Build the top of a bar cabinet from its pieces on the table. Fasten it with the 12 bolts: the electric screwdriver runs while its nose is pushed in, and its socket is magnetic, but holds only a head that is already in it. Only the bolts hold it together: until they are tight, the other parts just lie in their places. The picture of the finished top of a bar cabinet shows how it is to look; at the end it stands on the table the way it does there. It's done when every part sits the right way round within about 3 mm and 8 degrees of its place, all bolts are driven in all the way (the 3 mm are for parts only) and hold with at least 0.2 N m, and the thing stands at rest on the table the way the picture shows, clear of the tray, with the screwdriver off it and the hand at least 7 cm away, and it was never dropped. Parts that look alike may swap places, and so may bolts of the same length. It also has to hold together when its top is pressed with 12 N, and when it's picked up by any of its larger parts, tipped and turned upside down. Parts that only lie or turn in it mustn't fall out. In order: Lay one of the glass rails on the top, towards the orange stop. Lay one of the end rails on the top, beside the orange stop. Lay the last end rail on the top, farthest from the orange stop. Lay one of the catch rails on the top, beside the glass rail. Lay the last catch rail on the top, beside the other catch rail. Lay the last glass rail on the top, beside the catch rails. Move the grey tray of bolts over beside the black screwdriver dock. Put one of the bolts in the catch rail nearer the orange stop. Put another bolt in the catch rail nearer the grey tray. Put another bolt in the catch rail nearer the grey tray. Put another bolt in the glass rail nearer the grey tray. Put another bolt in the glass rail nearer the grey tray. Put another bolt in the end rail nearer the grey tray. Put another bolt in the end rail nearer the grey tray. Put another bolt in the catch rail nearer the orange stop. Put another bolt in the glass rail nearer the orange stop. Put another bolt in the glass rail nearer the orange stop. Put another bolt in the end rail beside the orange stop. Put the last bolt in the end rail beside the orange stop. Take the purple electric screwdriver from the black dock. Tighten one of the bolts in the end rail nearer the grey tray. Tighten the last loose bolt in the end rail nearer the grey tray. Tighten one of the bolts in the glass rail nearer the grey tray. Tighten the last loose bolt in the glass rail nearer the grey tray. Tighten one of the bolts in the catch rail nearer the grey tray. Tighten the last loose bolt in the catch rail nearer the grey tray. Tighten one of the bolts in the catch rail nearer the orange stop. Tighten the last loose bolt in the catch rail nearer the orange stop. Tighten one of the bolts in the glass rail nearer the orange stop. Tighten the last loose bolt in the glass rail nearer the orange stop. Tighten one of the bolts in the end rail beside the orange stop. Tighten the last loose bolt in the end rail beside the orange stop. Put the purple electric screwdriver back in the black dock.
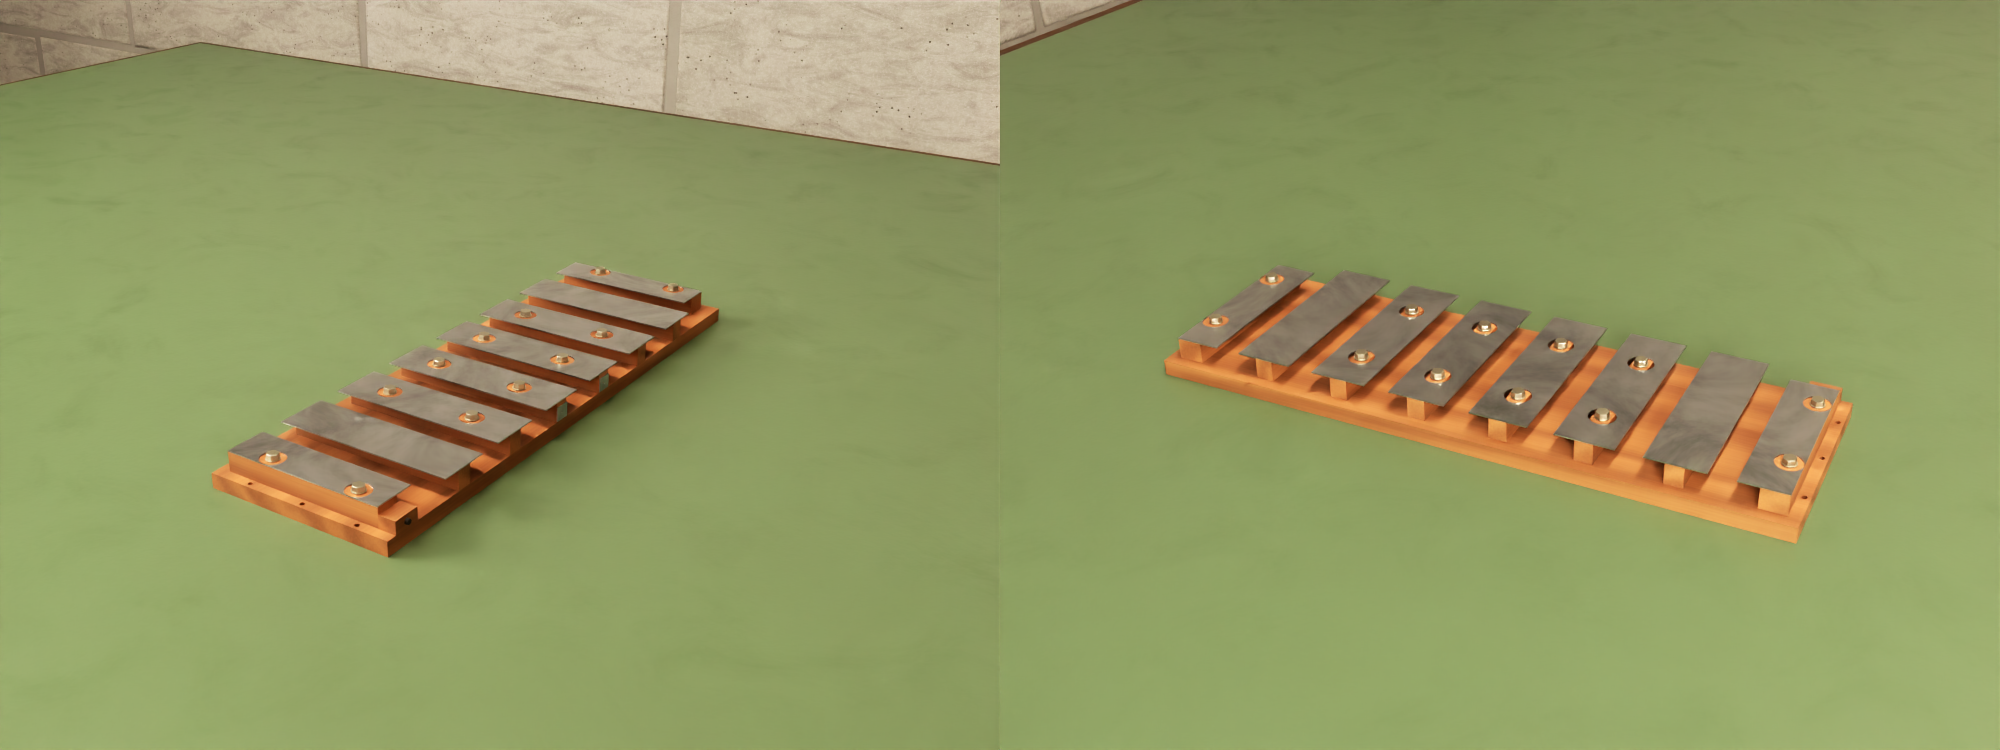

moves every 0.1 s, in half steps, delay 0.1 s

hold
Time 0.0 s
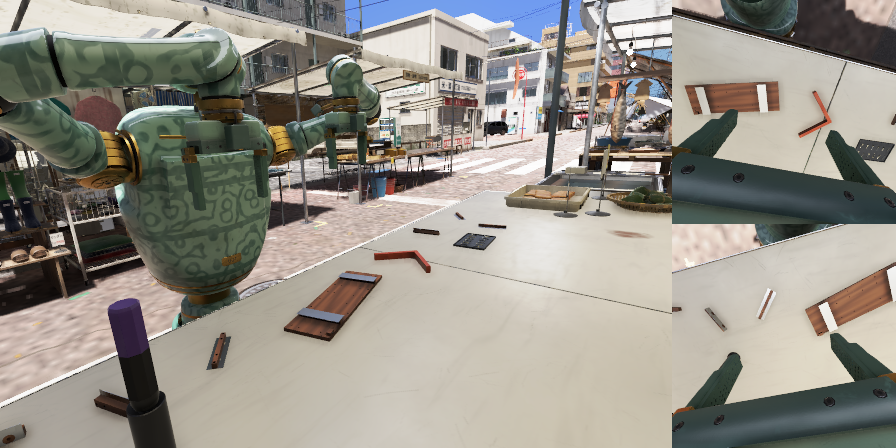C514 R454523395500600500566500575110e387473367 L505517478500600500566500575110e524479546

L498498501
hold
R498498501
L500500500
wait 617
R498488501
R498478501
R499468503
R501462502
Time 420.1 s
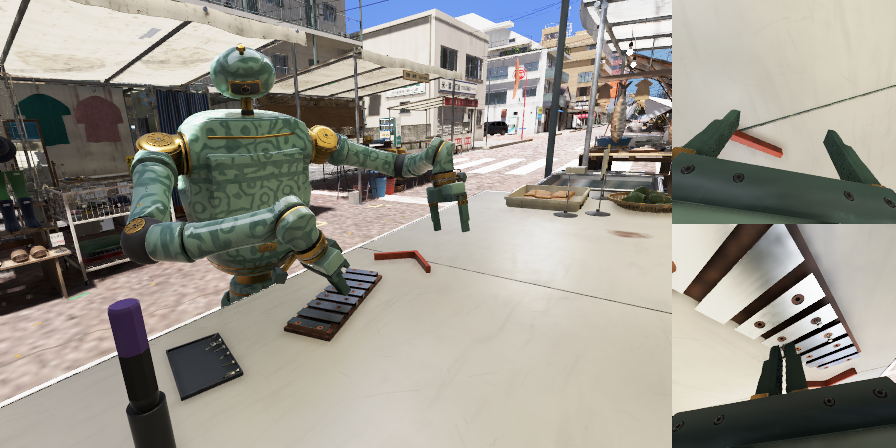C514 R498581427542584534437500578006e403542413 L575567487512598483539480410105e556528566

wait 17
R499502498
R499506498
R497508499
R497506499499500498500
R498506501
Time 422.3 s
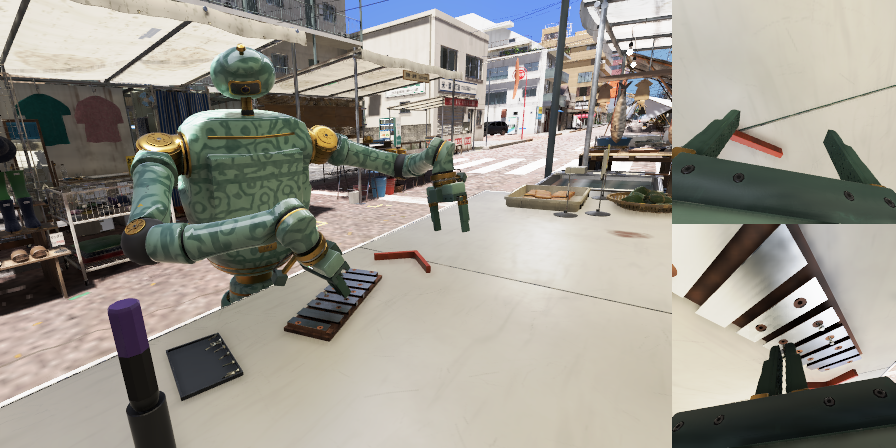C514 R498582426542584534437500578006e403543413 L575567487512598483539480410105e556528566

R498506501
R500506500
R500506500
hold
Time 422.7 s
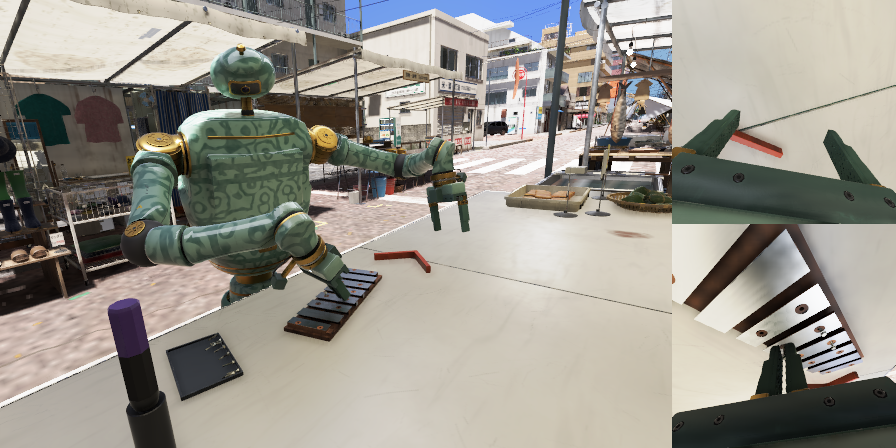C514 R498584426543584534437500578006e403544414 L575567487512598483539480410105e556528566

hold
hold
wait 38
R500498500500500500514
R500498500500500500507
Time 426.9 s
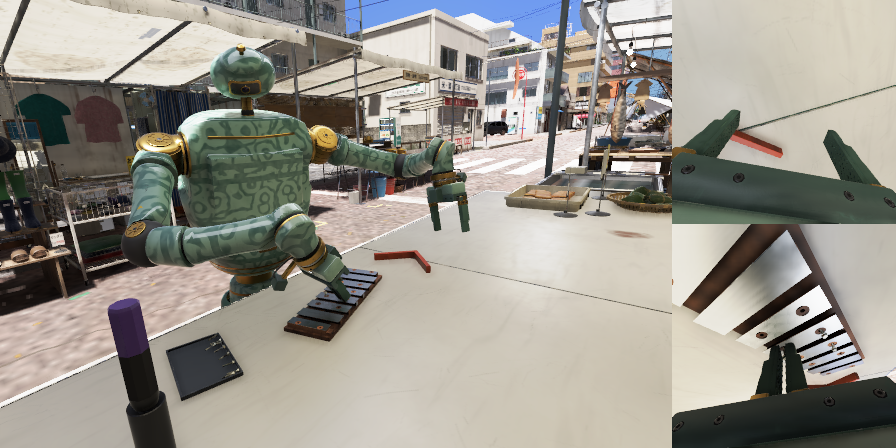C514 R498584426543584534437500578007e403544414 L575567487512598483539480410105e556528566

hold
hold
hold
R498496501
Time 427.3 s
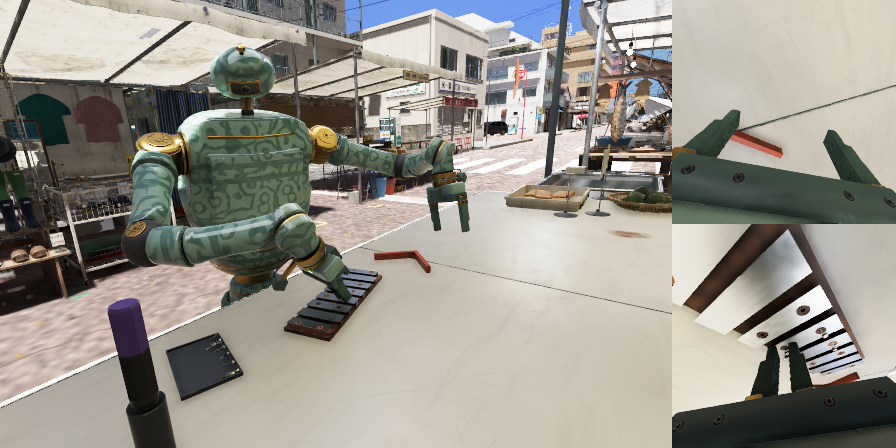C514 R498584426543584534437500578013e403544414 L575567487512598483539480410105e556528566

R498490501
R494482496499500503500
R487474490497500508500
R477472479492502518500
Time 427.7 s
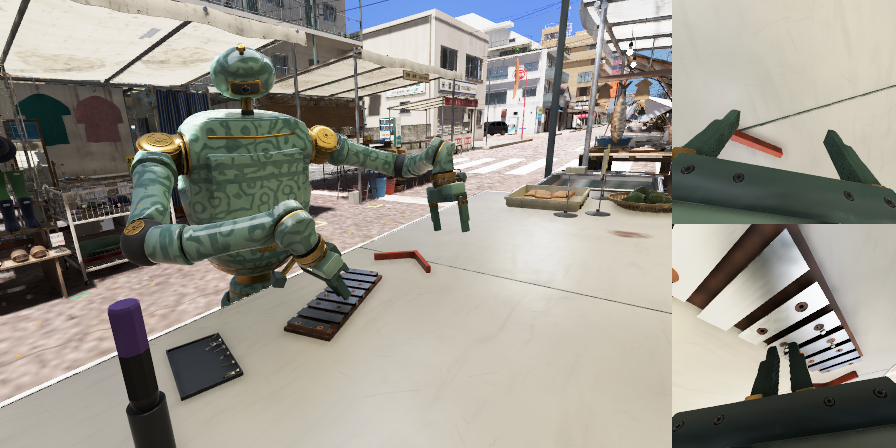C514 R497581426542585534437500578013e403541412 L575567487512598483539480410105e556528566

R463474467488502529500
R453482458484504536500
R443488449478506543500
R437492443475506546500
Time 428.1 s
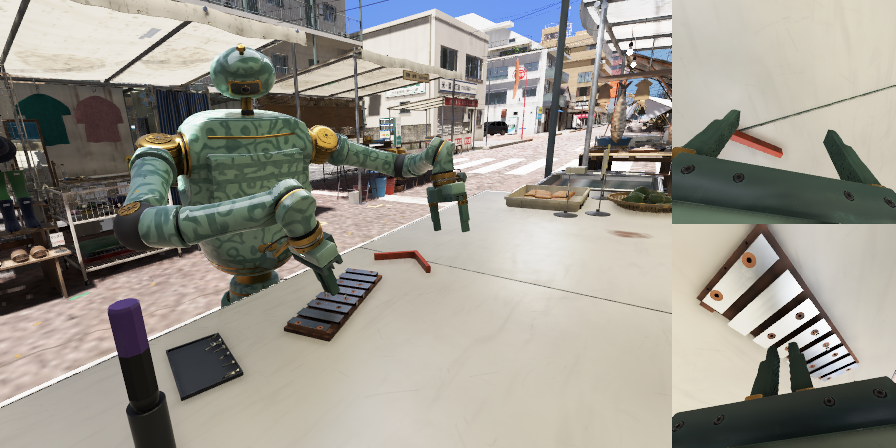C514 R488577418522595523440494580013e405529408 L575567487512598483539480410105e556528566

R433494440474506549500
R435498439473506547500
R437500439473506547500
R435502439472506548500
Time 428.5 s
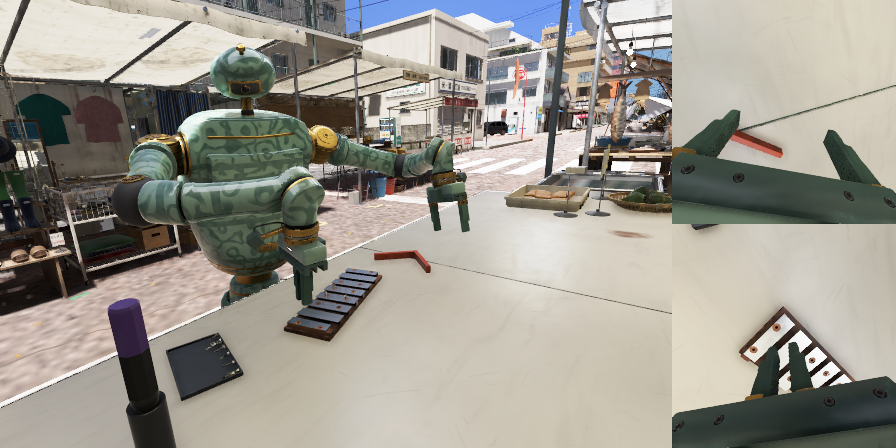C514 R474576404488599504447490584013e410518406 L575567487512598483539480410105e556528566

R437504439469506547500
R437508439468504545500
R433510440468504545500
R437512443469504542500
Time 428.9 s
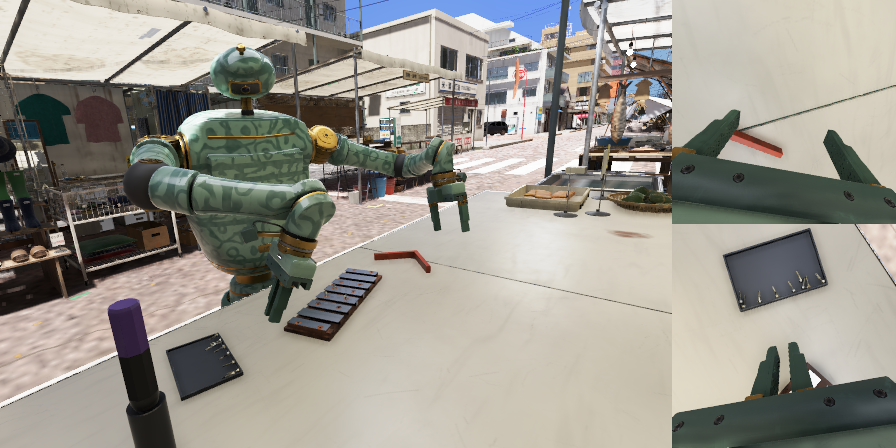C514 R460577391455588484454493588013e416514408 L575567487512598483539480410105e556528566

R441516448470504538500
R454518460475502529500
R466520475483500522500
R480518487489500515500
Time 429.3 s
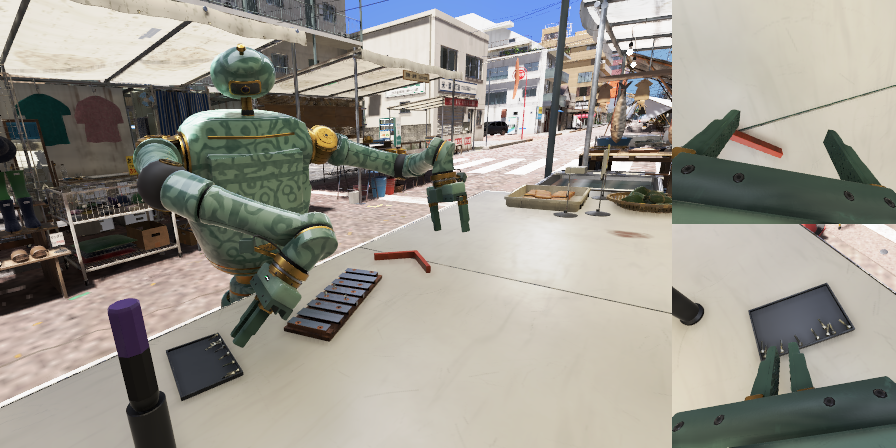C514 R449581381434569470457499590013e420517411 L575567487512598483539480410105e556528566

R491512495
R498508501
hold
hold
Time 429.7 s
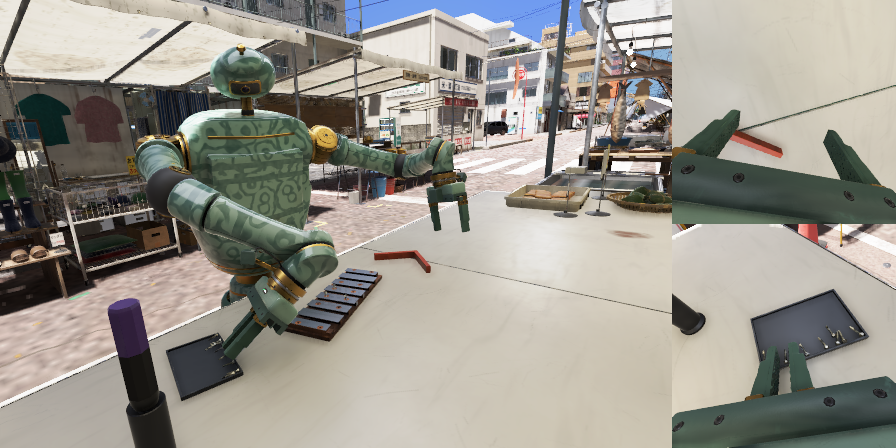C514 R447584380431564468457500590013e421519412 L575567487512598483539480410105e556528566

hold
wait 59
R499502498500504500500
R501506497498508501500
R502508499498510501500
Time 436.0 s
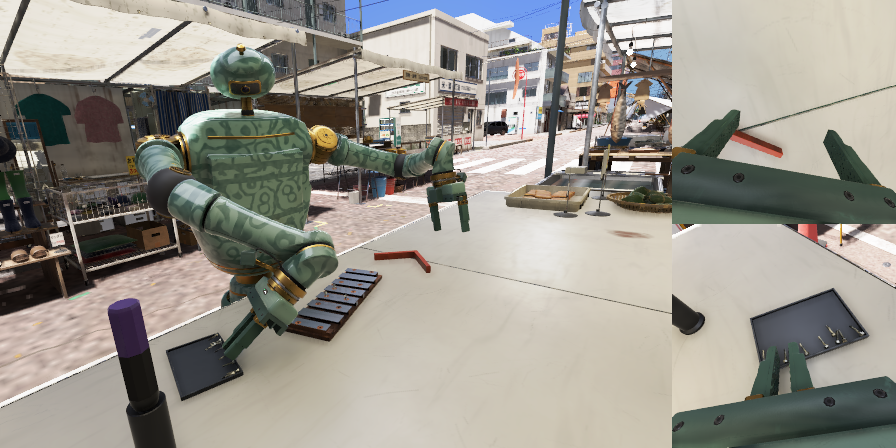C514 R447584379430564469459500591013e422520412 L575567487512598483539480410105e556528566

R502508499500508500500
R500508500
R500508500
hold
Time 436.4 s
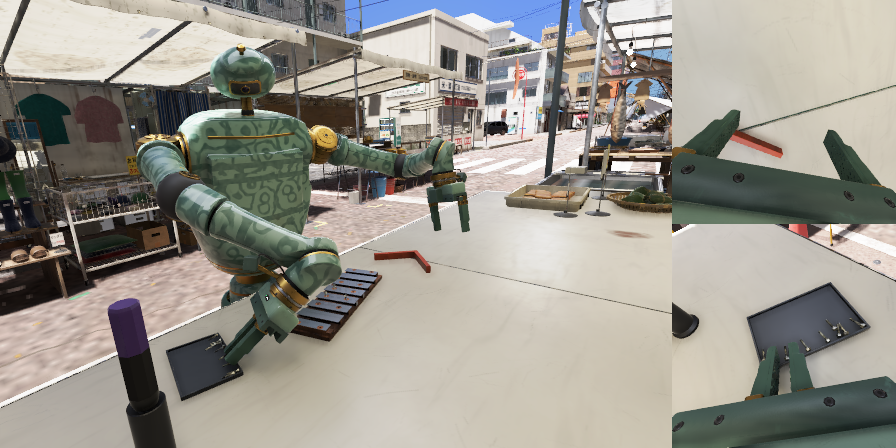C514 R448586379429564472464500593013e424522414 L575567487512598483539480410105e556528566

R501500502
hold
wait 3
R499500503
R500500504500500500493
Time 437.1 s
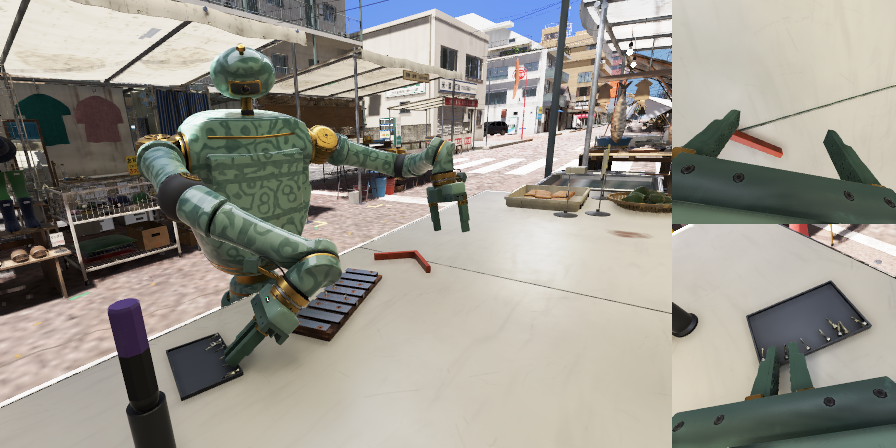C514 R448587379429564472463500593013e424522414 L575567487512598483539480410105e556528566

hold
hold
R500500500
R500500500499498498500
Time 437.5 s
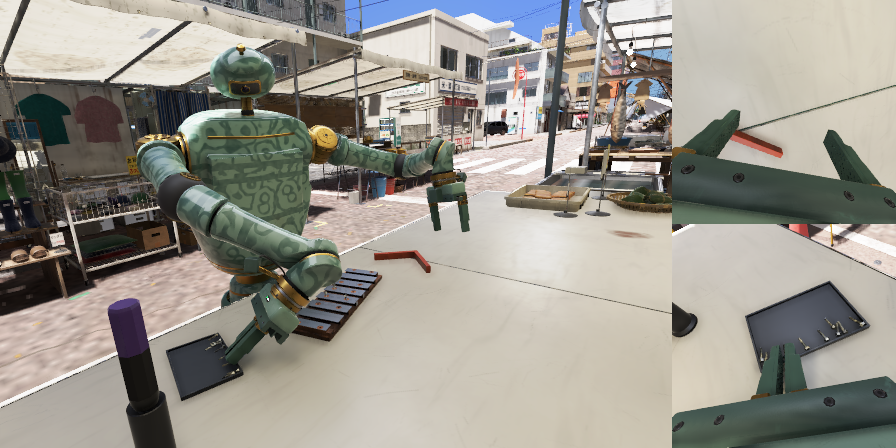C514 R448587380428564472463500593005e424522414 L575567487512598483539480410105e556528566

R497500499499494498500
R495500498500490500500
R493500494500486500500
R493500494500484500500
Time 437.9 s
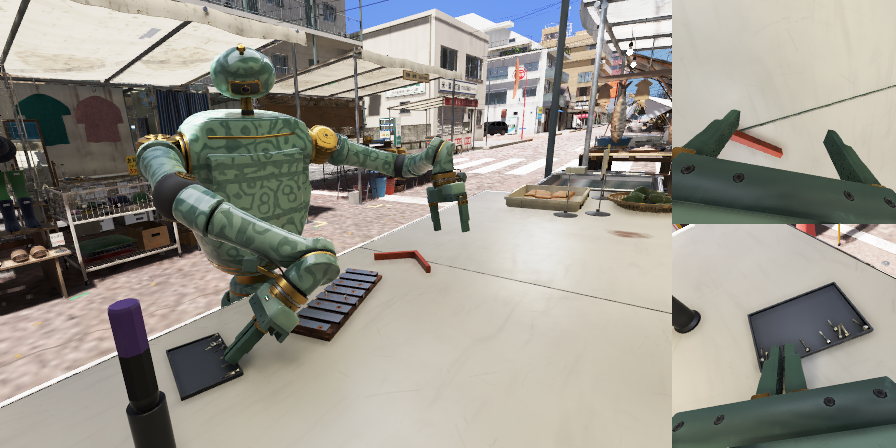C514 R447587379430564467458500591005e422521413 L575567487512598483539480410105e556528566

R494500496499486498500
R495500498499492498508
R496500500
hold
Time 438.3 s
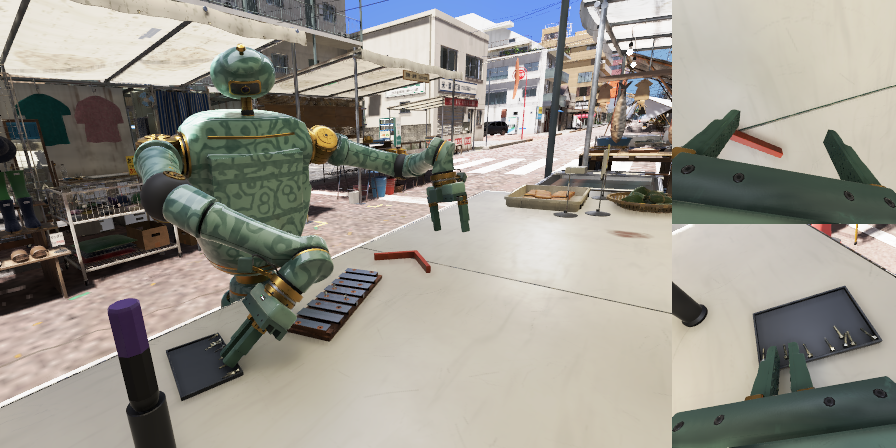C514 R446587378434564461450501587013e418521411 L575567487512598483539480410105e556528566

hold
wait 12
R500500500501498502500
R500502500503496501500
R499504503
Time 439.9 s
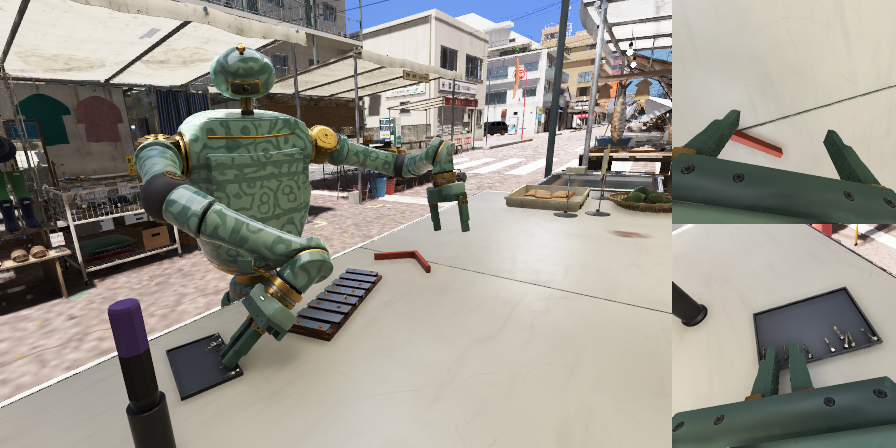C514 R446587378434564461449500586013e418521411 L575567487512598483539480410105e556528566

R498506501500498500500
R500506500
R499498503
hold
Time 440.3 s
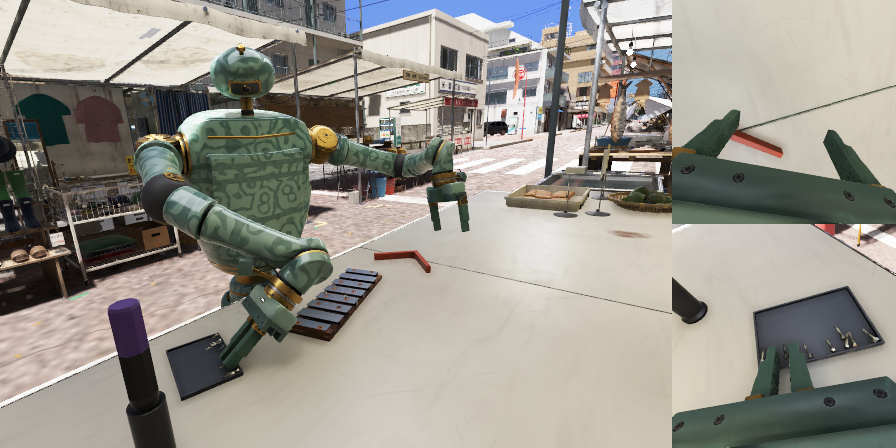C514 R446587379434564460448500586013e418521411 L575567487512598483539480410105e556528566

hold
R500500500
hold
hold
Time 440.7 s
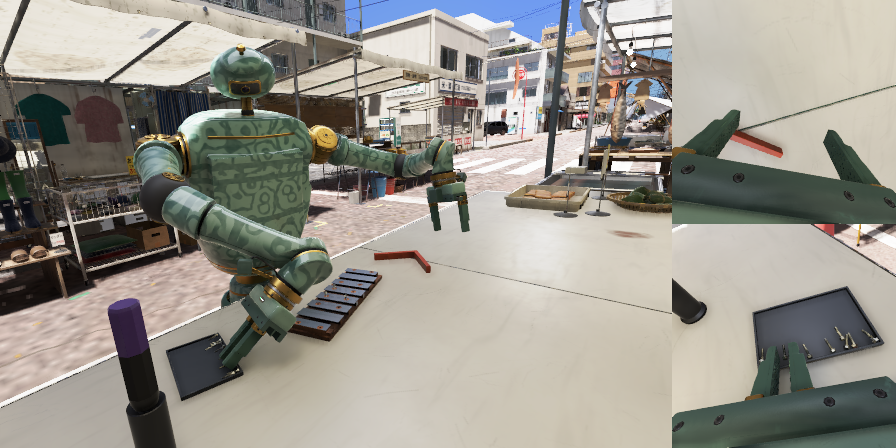C514 R446587378434564460448500586013e418521411 L575567487512598483539480410105e556528566

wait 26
R498498501500500500487
hold
hold
R500500500
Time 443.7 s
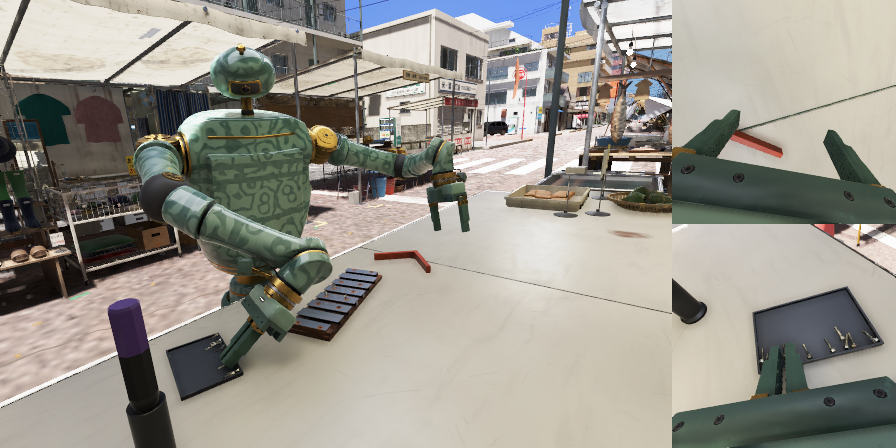C514 R446587378434564460448500586006e418521410 L575567487512598483539480410105e556528566

R500496500
R501488502
R503480503501500497500
R508472510506500493500
R520468518512500487500
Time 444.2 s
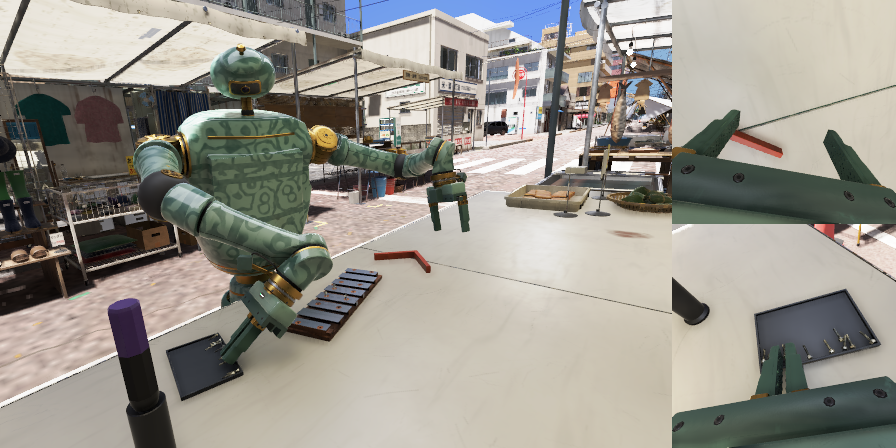C514 R447584379435566461448500586006e417518409 L575567487512598483539480410105e556528566

R532466526517500478500
R543472537524500469500
R554478545530498462500
R561482551533498457500
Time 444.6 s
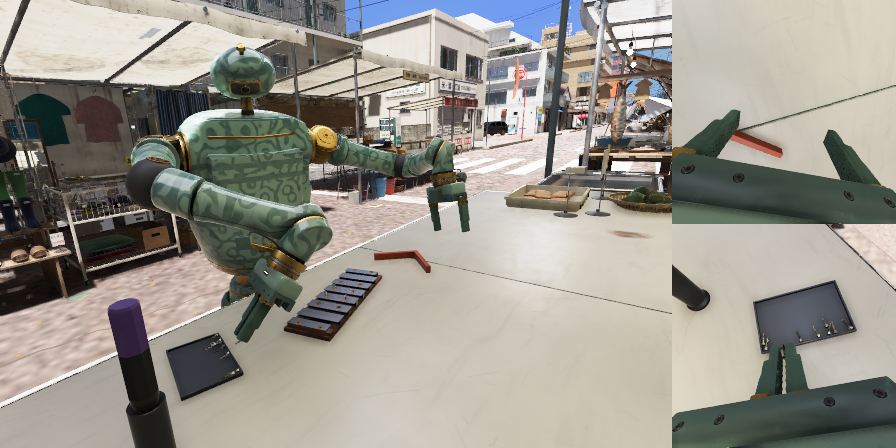C514 R453579384447579470448498585006e414514407 L575567487512598483539480410105e556528566

R562486553534498455500
R562492553534496455500
R560494554534496455500
R560496554534496455500
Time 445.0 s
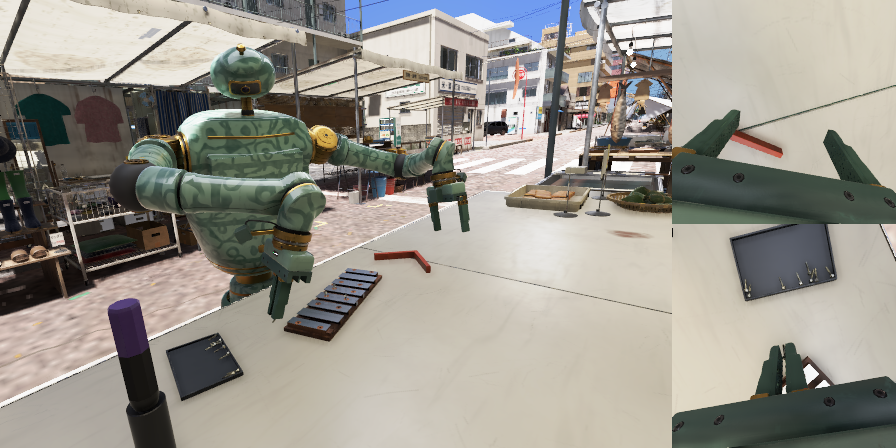C514 R467575396477597491444495583006e408515405 L575567487512598483539480410105e556528566

R557500553531496453500
R558504550530496452500
R559508552530496452500
R555514547528498457500
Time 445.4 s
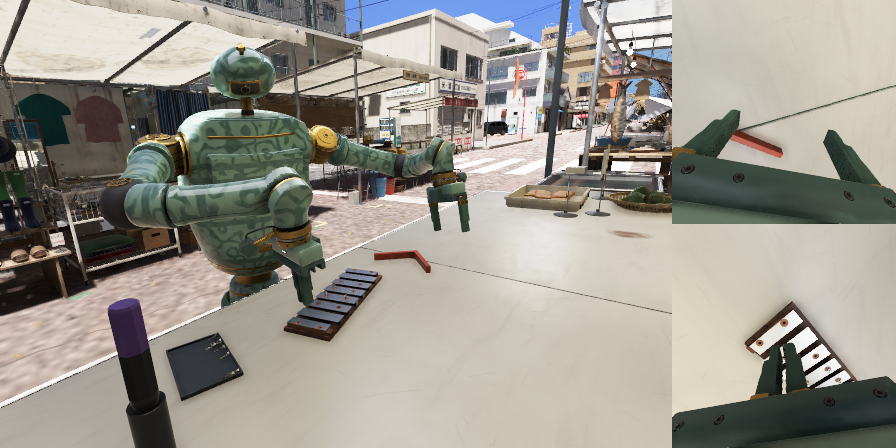C514 R482575409516597517439496579006e401527406 L575567487512598483539480410105e556528566

R548516539523498461500
R538518530518498469500
R525520520512500480500
R513518512506500489500
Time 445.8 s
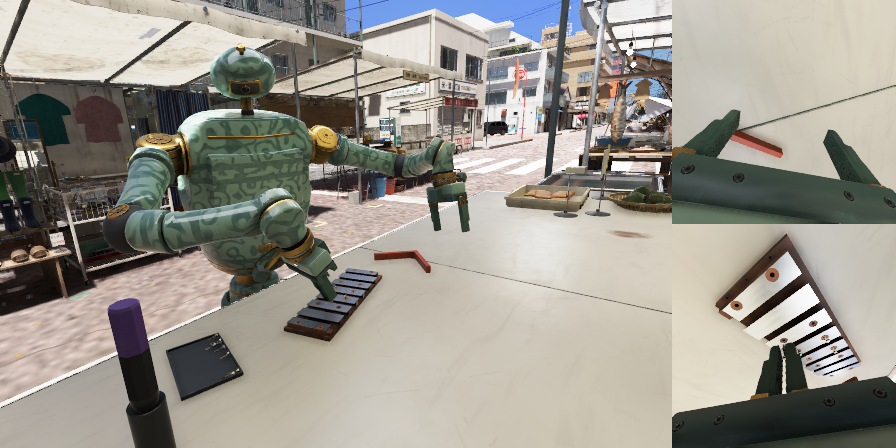C514 R492579416539586533437499578006e399537410 L575567487512598483539480410105e556528566

R504512505502500495500
R501506502
hold
hold
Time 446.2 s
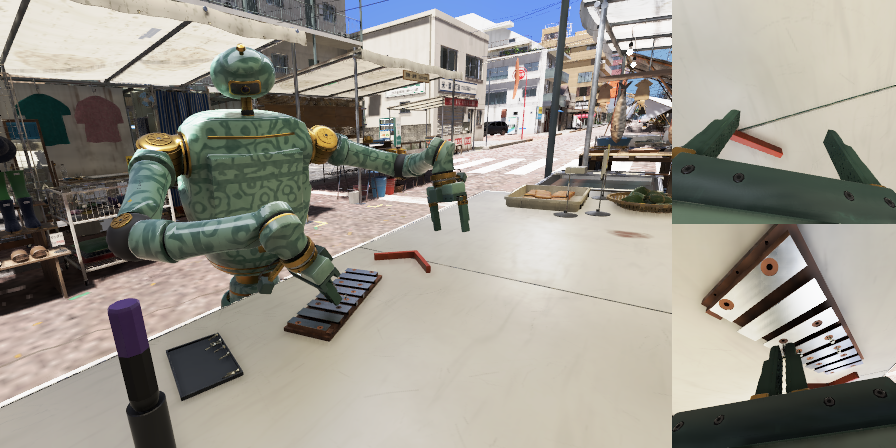C514 R493581417542584534437500578006e399539410 L575567487512598483539480410105e556528566

hold
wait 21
R499502503
R499504503
R500504500
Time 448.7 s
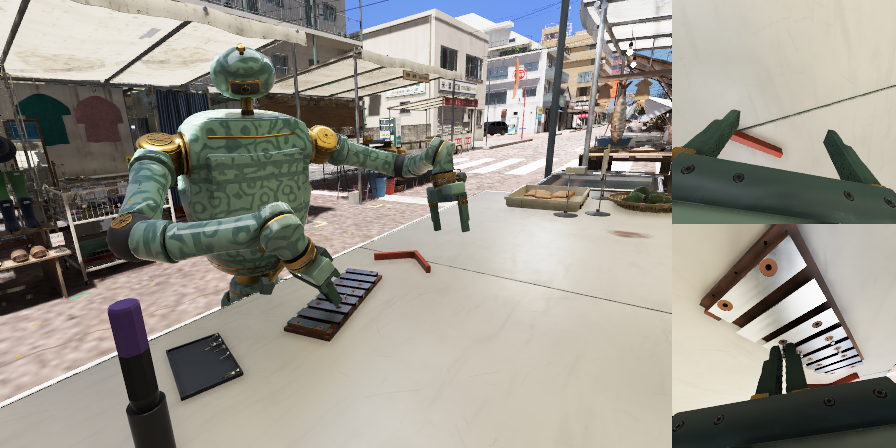C514 R493582417542584534437500578006e399540411 L575567487512598483539480410105e556528566

R500504500
R499504503
R499504503
R500504500
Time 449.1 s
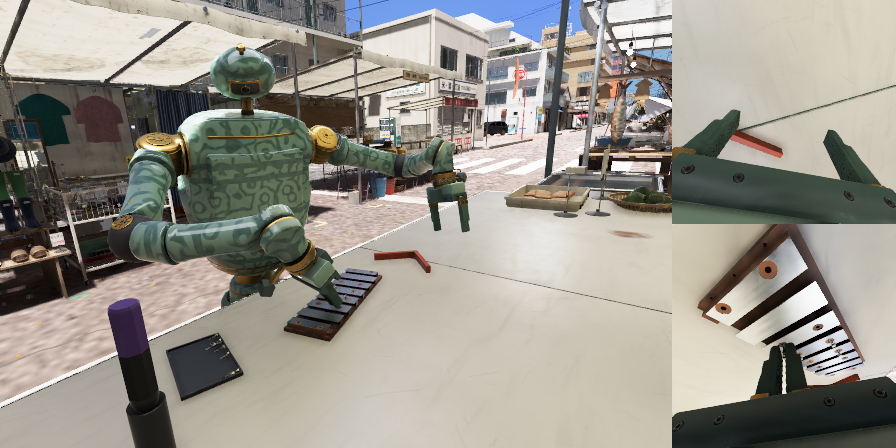C514 R493583418542584534437500578006e399540411 L575567487512598483539480410105e556528566

R500506500
hold
hold
hold
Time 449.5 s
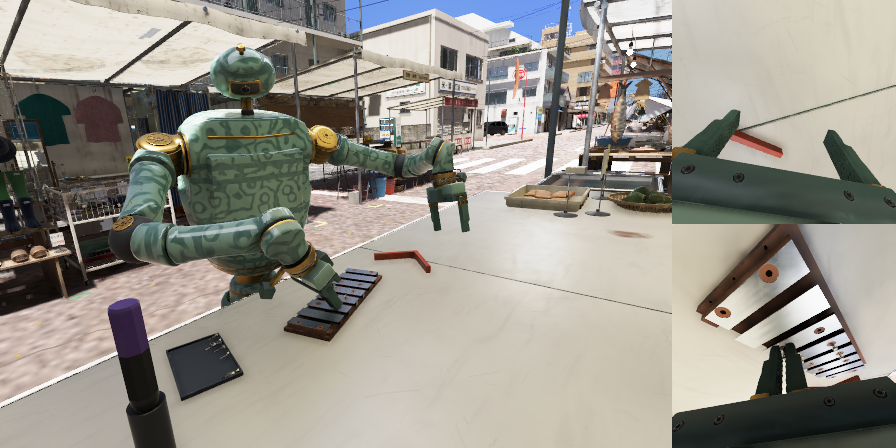C514 R493584417542584534437500578006e399541411 L575567487512598483539480410105e556528566

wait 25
R500498500500500500515
R500498500500500500507
hold
hold
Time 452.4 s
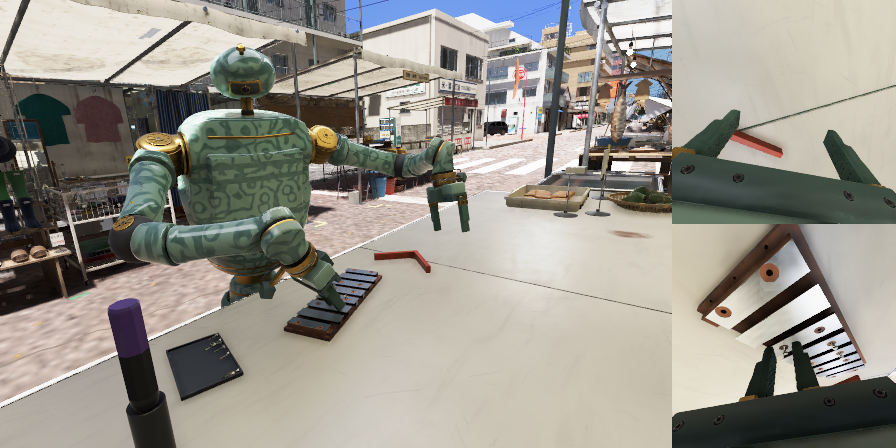C514 R493584417542584534437500578013e399540411 L575567487512598483539480410105e556528566

hold
hold
R499496503
R498490501
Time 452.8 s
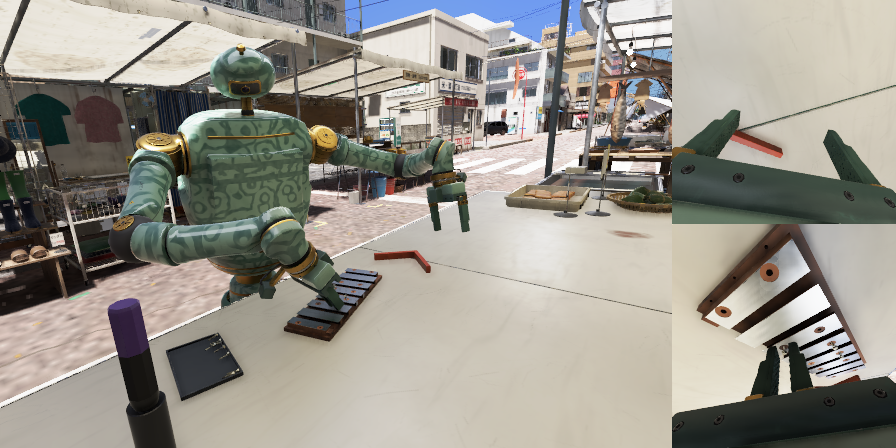C514 R493584418542584534437500578013e399540411 L575567487512598483539480410105e556528566

R497482497496500501500
R491474493493500505500
R480472487488500513500
R464474480483500522500
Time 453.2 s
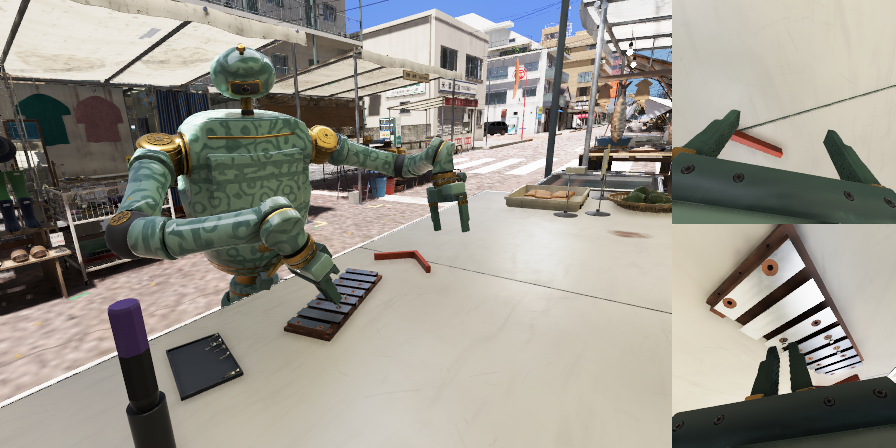C514 R492579416540586531437501578013e399538410 L575567487512598483539480410105e556528566

R453478473475498529500
R444488466468498534500
R440494461465498537500
R436498458466498539500
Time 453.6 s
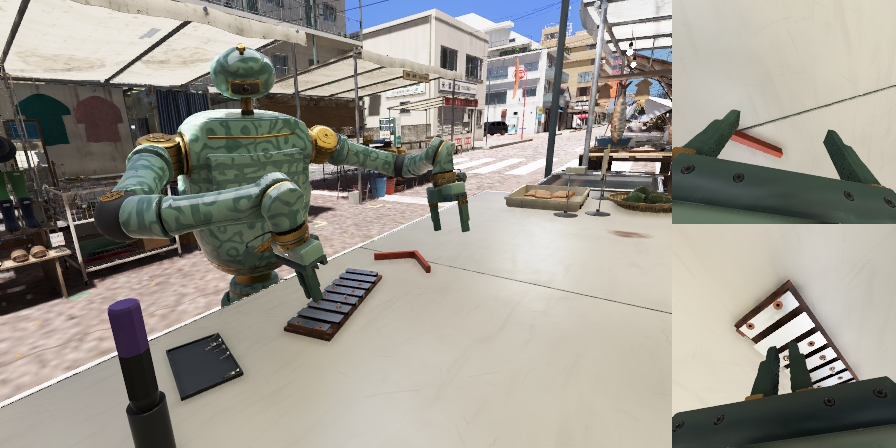C514 R481576410519598512436503577013e399528406 L575567487512598483539480410105e556528566

R434500459465498542500
R433500460465500542500
R434502459465500542500
R436504458465498542500
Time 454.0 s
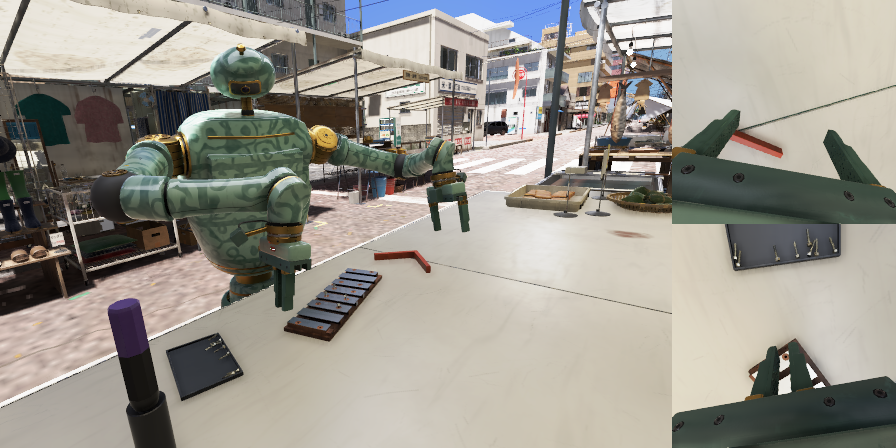C514 R465576399485597482435503576013e402517404 L575567487512598483539480410105e556528566

R439508460465498542500
R440510461467498541500
R440514461469500540500
R443518464470500538500
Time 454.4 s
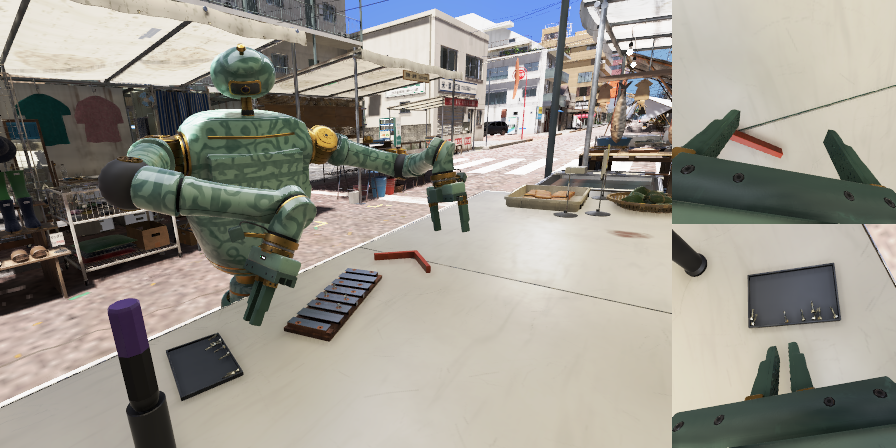C514 R452579391457581460433502574013e407513405 L575567487512598483539480410105e556528566

R453520469474498532500e518512508
R467518481481498523500
R479516489488500513500
R490512495
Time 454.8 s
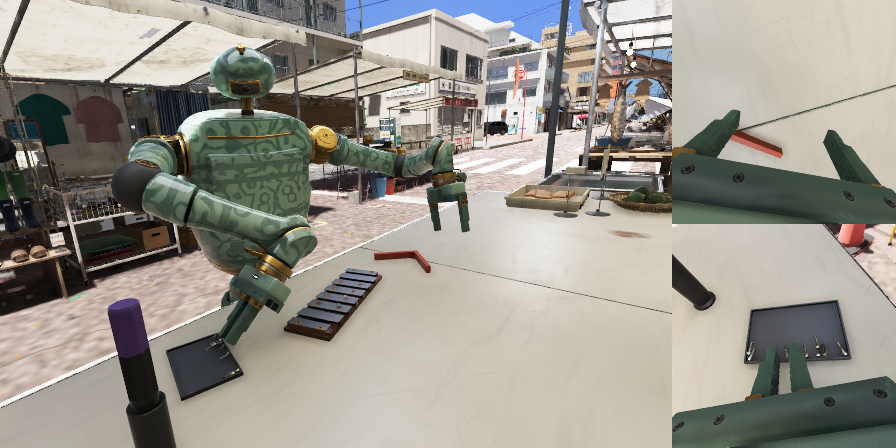C514 R444582386445566449432501574013e410515406 L575567487512598483539480410105e556528566

R496508500499500503500
hold
hold
hold
